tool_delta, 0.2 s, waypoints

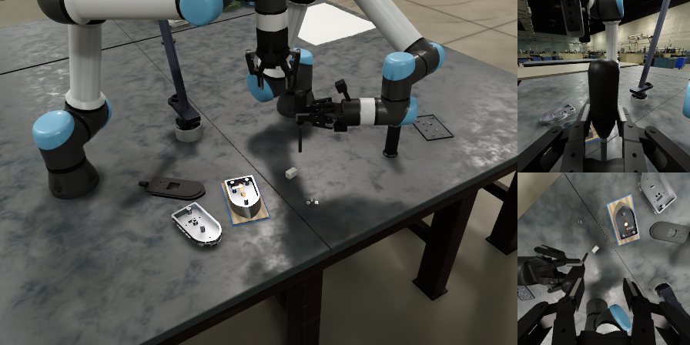R 13 518 1034, 0 100 6, -100 0 9, 57. L 95 636 1064, -99 3 10, 10 0 100, 35. Camera 865, -3 62 78, 100 5 0

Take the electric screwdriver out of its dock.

R491506504500508500499 L492482541501500500490
